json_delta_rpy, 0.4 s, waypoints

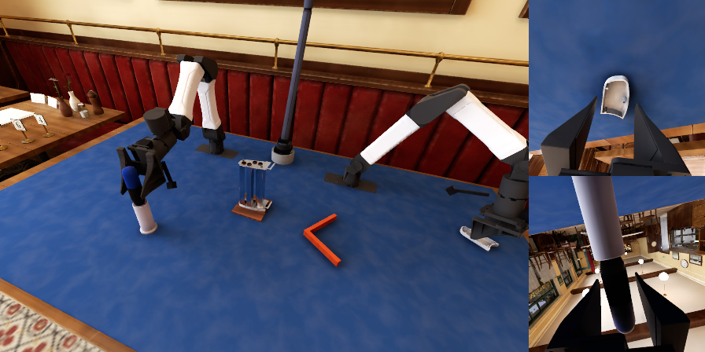R 558 -251 145, 98 10 -17, -10 100 0, 58. L 204 683 27, 17 20 -96, -77 64 0, 62. Camera 900 226 560, -77 -26 -58, -35 94 4

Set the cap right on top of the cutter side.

{"left": {"position": {"x": 2.6, "y": 2.5, "z": -9.7}, "rotation": {"roll": 0.2, "pitch": 0.0, "yaw": 0.6}}}
